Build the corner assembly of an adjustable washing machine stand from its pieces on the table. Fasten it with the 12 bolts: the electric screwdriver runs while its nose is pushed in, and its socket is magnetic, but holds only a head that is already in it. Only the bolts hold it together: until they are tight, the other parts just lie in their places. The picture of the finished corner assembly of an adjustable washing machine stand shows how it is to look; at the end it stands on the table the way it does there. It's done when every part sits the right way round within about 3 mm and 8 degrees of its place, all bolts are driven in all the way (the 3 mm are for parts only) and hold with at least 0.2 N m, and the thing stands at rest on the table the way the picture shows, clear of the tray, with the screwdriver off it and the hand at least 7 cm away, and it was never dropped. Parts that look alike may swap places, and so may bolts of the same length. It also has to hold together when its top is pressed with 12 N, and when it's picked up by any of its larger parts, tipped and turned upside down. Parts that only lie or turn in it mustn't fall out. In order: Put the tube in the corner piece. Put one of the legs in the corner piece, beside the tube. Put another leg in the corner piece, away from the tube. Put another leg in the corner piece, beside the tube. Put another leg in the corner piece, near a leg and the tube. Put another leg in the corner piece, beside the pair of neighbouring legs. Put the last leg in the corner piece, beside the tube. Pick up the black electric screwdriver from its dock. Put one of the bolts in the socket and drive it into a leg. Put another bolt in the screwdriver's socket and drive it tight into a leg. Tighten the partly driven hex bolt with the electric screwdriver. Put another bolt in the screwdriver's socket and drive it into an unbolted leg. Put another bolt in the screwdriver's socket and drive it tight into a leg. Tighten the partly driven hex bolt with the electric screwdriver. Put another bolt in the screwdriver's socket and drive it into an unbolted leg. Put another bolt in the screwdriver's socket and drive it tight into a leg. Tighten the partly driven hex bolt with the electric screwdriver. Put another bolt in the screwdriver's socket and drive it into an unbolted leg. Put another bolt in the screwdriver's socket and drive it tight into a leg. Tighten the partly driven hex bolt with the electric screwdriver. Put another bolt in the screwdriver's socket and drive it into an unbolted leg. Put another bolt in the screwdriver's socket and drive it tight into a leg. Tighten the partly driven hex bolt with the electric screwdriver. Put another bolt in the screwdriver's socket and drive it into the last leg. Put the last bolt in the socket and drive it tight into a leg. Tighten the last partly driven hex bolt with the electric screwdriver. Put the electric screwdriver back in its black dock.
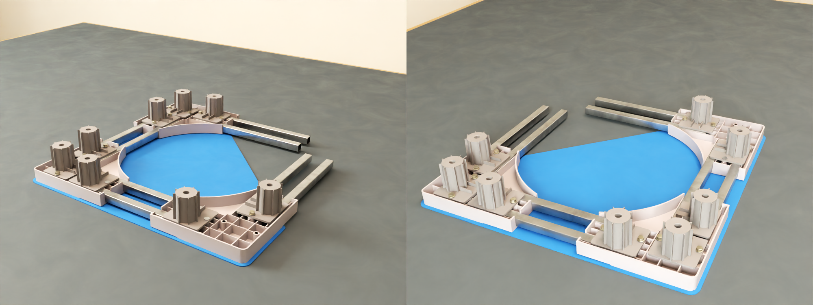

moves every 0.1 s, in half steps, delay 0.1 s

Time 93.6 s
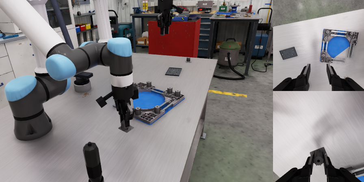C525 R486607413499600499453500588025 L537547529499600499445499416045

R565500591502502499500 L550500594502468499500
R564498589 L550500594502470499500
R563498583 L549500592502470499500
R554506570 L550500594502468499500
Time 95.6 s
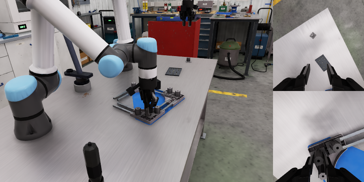C525 R509615445500600500454500589025 L589554629500600499560499420044

L524586547502468499500
L522592541502468499504
L523596538502468499500
L522598536502470499497
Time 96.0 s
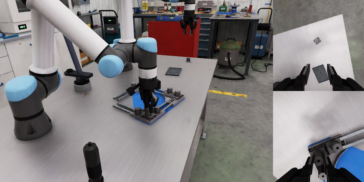C525 R509615445500600500454500589025 L595575642500600499580500440048

L521602534501470497500
L519596533501470497500
L518592534502470499500
L514576529502476499500
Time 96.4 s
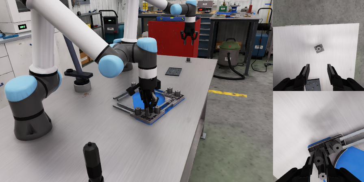C525 R509615445500600500454500589025 L599594649500600499590500457046

L512558521502482499500
L508532512501490497500
L502514503
hold
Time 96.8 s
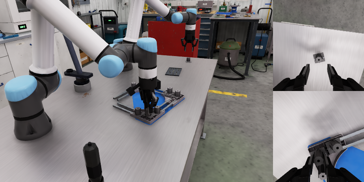C525 R509615445500600500454500589025 L601607654500600499596499471046

L502498499502500499500
hold
hold
hold
